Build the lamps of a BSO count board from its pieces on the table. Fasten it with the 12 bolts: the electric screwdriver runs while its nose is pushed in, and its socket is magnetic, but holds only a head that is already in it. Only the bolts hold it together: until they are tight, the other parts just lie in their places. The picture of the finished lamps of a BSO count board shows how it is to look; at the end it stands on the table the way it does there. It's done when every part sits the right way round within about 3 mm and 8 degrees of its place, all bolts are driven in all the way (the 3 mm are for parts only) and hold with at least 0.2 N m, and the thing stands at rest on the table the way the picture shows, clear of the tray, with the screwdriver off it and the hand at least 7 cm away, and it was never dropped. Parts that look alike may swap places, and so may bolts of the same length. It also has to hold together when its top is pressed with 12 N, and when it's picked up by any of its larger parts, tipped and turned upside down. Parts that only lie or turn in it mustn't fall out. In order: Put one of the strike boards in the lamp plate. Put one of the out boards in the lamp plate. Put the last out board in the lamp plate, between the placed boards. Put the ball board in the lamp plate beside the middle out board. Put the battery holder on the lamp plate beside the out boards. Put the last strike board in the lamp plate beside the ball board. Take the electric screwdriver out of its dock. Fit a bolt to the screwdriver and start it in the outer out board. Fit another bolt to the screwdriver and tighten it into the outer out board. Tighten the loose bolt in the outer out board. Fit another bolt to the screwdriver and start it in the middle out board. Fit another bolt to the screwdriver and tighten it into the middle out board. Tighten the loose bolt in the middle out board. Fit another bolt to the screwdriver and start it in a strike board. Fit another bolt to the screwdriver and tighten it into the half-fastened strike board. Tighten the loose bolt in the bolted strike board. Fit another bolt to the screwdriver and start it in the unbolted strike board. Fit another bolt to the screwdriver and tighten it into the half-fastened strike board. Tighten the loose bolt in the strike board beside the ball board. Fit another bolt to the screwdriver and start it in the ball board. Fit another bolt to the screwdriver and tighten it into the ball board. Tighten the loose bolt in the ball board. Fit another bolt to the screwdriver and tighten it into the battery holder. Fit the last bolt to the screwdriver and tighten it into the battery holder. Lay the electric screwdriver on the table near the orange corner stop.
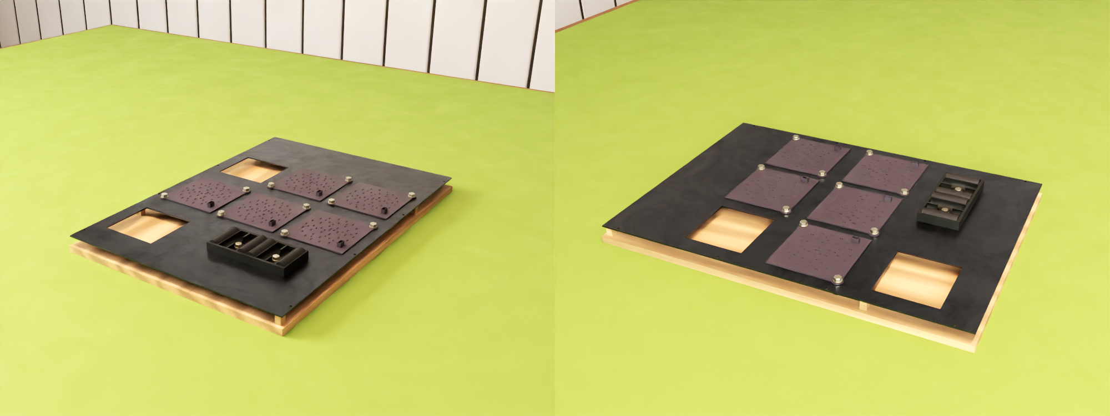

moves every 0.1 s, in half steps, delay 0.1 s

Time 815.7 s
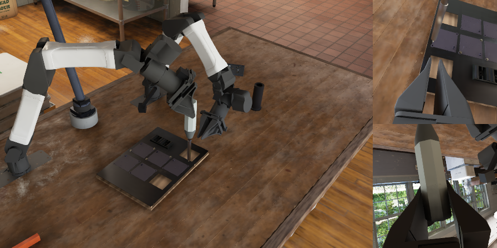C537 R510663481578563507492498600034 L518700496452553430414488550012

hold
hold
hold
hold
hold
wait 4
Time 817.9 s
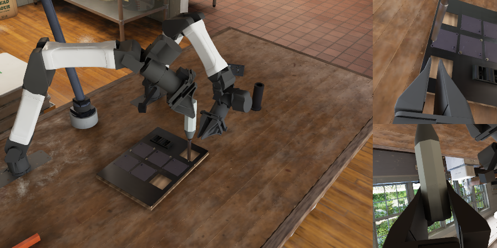C537 R510664481578563507492498600034 L518700495452553430414488550012

hold
hold
hold
hold
hold
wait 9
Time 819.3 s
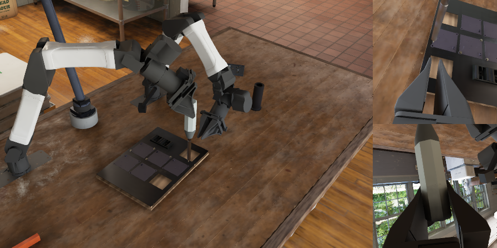C537 R510664481578563507492498600034 L518700495452553430414488550012

hold
hold
hold
hold
hold
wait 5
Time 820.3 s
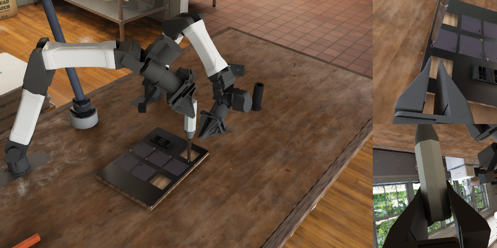C537 R510664481578563507492498600034 L518700495452553430414488550012

hold
hold
hold
hold
hold
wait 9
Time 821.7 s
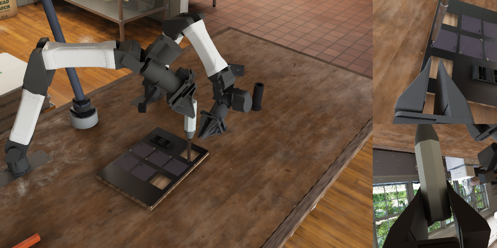C537 R510664481578563507492498600034 L518700495452553430414488550012

R520438501500502475500
R523440500
R525444500500500475500
R523446500498498477500
R522450502
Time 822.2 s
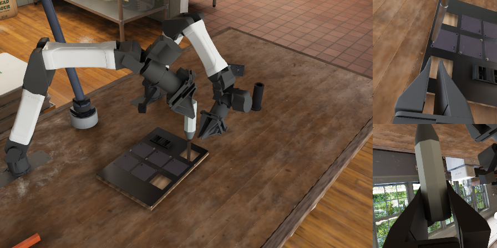C537 R510664481577563507492498600034 L518700495452553430414488550012

R522452502
R523456500499500479500
R523454500
R524452502
R524456502
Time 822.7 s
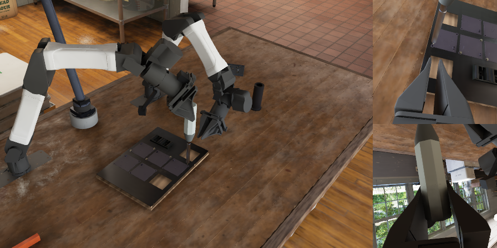C537 R510667481577564507492498600034 L518700495452553430414488550012

R527454501
R527450501
hold
hold
hold
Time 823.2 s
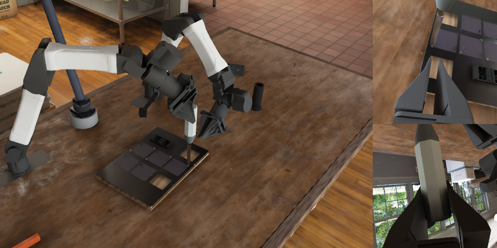C537 R510668481577564507492498600034 L518700495452553430414488550012

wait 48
R522442502
R520432501500500477500
R518422501500500475500
R518420503
R518418503
R516416500500500475500
R516422502500500475500
R518436503502500478500
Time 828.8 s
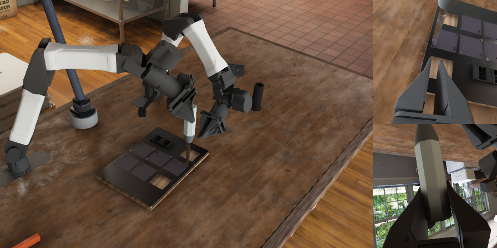C537 R510667481576564507492498600034 L518700495452553430414488550012

R518444501501502480500
R522446502502500478500
R525446500500500475500
R526448503
R525450500
R525448500
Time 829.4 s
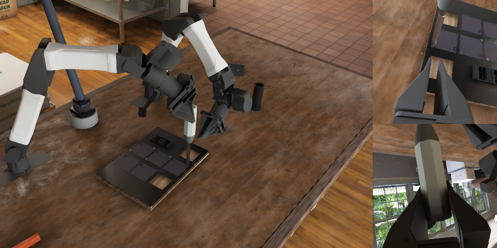C537 R510668481577564507492498600034 L518700495452553430414488550012

hold
hold
hold
hold
hold
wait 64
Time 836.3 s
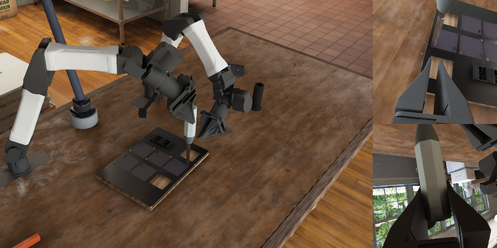C537 R510669481576564507492498600034 L518700495452553430414488550012

hold
hold
hold
hold
hold
hold
hold
hold
hold
hold
hold
hold
hold
hold
hold
R525440500
R523438500
R525440500
R525446500
R523450500500502477500
R521454499499502479500
R519456497499502481500
R519460497
R519462497498502483500
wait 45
R517466496
R513478497499502489500
R506496500499500496500
R495522497500502506500
R480552497499502518500
R466578495499502529500
R456600495501502537500
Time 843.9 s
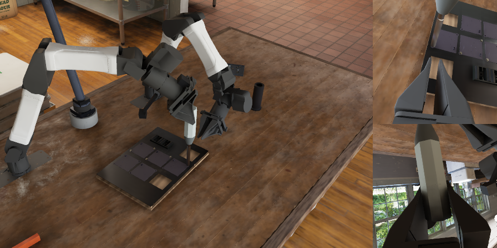C537 R510670481576565506493499600034 L518700495452553430414488550012

R452606496500502539500
R448608495500502541500
R448608495
hold
hold
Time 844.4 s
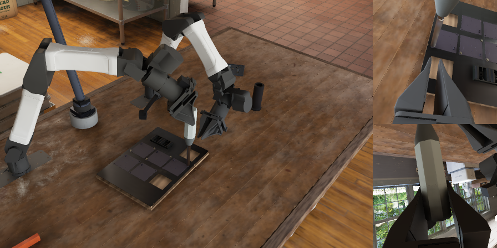C537 R510671480576565506493499600034 L518700495452553430414488550012

hold
hold
R450600495500502539500
R457582497502500533500
R468560498502500525500
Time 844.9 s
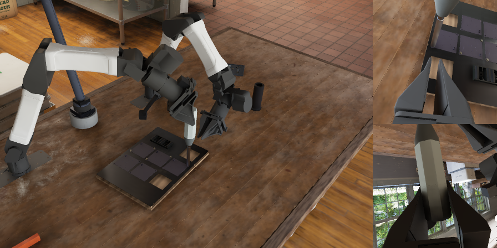C537 R510671480576565506493498600034 L518700495452553430414488550012

R482534497500500515500
R494506499501500504500
R502490499502500499500
R506480500501500494500
R506478500
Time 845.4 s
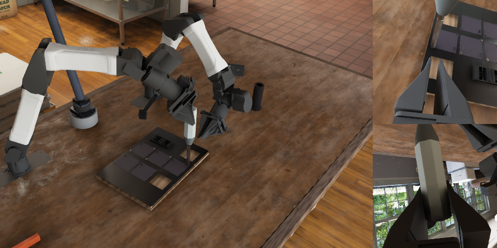C537 R510670481576564507493498600034 L518700495452553430414488550012

hold
hold
hold
hold
hold
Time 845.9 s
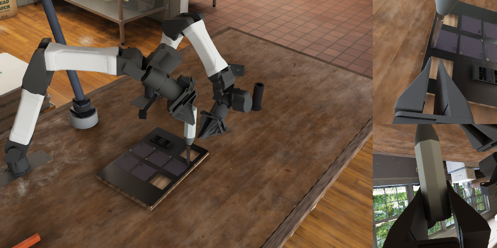C537 R510670481576564507493498600034 L518700495452553430414488550012

hold
hold
hold
hold
hold
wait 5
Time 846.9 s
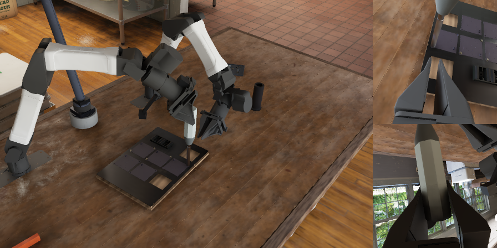C537 R510670481576564507493498600034 L518700495452553430414488550012

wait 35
R506484500
R506488500499500496500
R504494499500500498500
R503500497500502500500
R501504494503502503500
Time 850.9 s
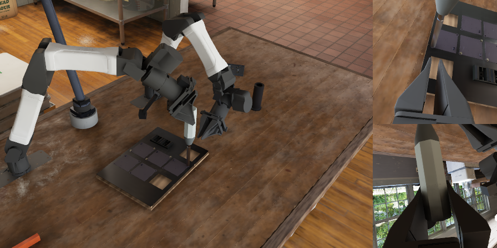C537 R510670481576564507493498600034 L518700495452553430414488550012

R502508484509502504500
R501510471517502504500
R501510457526502504500
R504510445532502504500
R508510436535502501500
